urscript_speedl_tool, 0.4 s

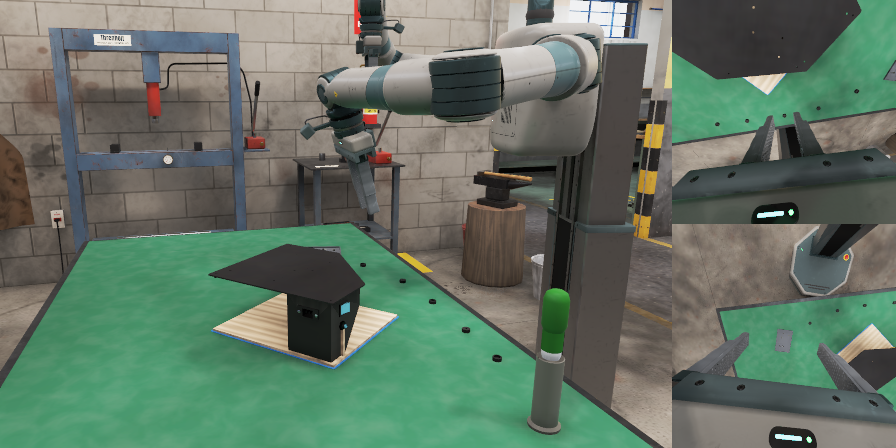R 104 3 1641, 0 100 0, 2 0 -100, 128. L 71 233 1135, 26 95 16, -31 -7 95, 36. Base. Camera 486, 0 24 97, 100 0 0

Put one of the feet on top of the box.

speedl(in_tool([0.000, 0.000, 0.000, 0.00, 0.00, 0.00]), a=5) # right
rq_move(0) # right
speedl(in_tool([-0.070, -0.129, 0.162, -0.04, -0.23, -0.21]), a=5) # left
rq_move(183) # left
set_base([0.000, 0.000, 0.000])
